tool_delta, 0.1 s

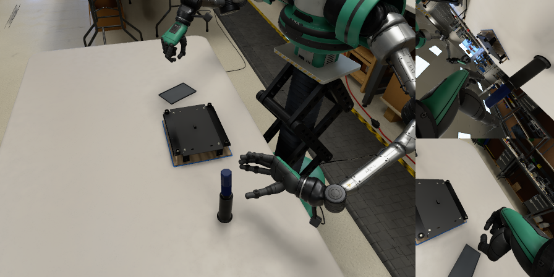R -117 594 1075, 0 100 0, -67 0 -74, 3, tips 18 34 106, 18 60 108, 6 43 74, -10 40 66, -22 40 60. L 108 640 525, -100 8 -4, 3 -13 -99, 96, tips 15 12 123, 21 -106 124, 4 -106 125, -12 -107 122, -27 -101 104. Base. Camera 819, 0 68 73, 100 -1 0

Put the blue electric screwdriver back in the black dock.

R500500500500500500499t500500500i500500500m500500500r500500499l500500500 L497501495501500500500t500500500i500500500m500500500r500501500l499497498 B500500500
